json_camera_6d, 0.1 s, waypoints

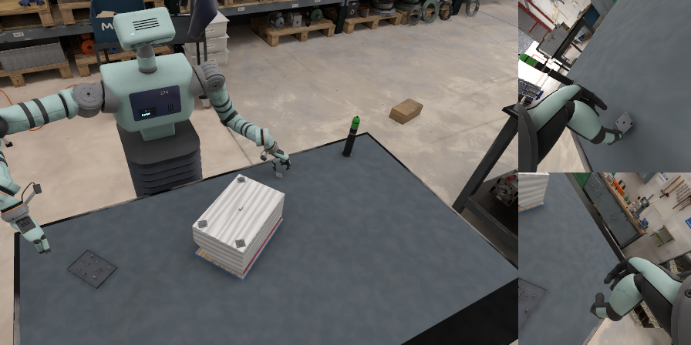R -611 214 1006, -5 72 69, 71 51 -48, 12, tips 14 23 91, 14 57 91, 6 37 62. L 102 -18 1641, -5 73 68, -99 3 -10, 28, tips 13 -11 105, 13 -68 105, 5 -36 63. Base. Camera 1151, 5 -72 -69
{"right": {"position": [-0.611, 0.214, 1.006], "rotation": [0.704, -0.462, 0.539, 0.708, 0.515, -0.483], "gripper": 0.012, "thumb": [0.014, 0.023, 0.091], "index": [0.014, 0.057, 0.091], "middle": [0.006, 0.037, 0.062]}, "left": {"position": [0.102, -0.018, 1.641], "rotation": [0.098, 0.685, -0.722, -0.994, 0.032, -0.104], "gripper": 0.028, "thumb": [0.013, -0.011, 0.105], "index": [0.013, -0.068, 0.105], "middle": [0.005, -0.036, 0.063]}, "base": [0.000, 0.000, 0.000]}

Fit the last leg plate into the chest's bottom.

{"right": {"position": [-0.610, 0.213, 1.006], "rotation": [0.697, -0.467, 0.545, 0.715, 0.514, -0.474], "gripper": 0.011, "thumb": [0.014, 0.023, 0.091], "index": [0.014, 0.057, 0.091], "middle": [0.006, 0.037, 0.062]}, "left": {"position": [0.103, -0.018, 1.642], "rotation": [0.085, 0.687, -0.721, -0.995, 0.024, -0.095], "gripper": 0.029, "thumb": [0.013, -0.012, 0.105], "index": [0.012, -0.068, 0.105], "middle": [0.005, -0.036, 0.063]}, "base": [0.000, 0.000, 0.000]}
